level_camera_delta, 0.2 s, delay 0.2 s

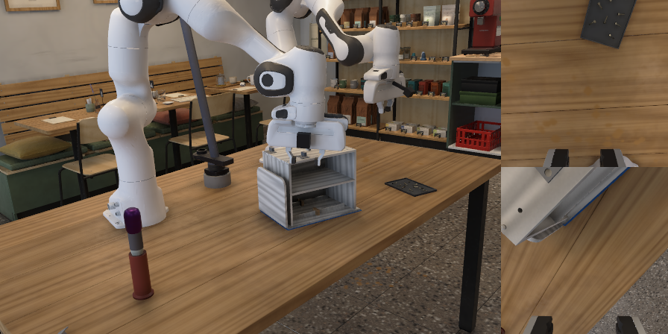R 121 360 1199, -6 100 2, 97 7 -25, 50. L 458 335 1687, 0 100 0, -76 0 -65, 24. Camera 1343, -2 30 96, 100 6 0

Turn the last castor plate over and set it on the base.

R491517400495564506500 L500500500
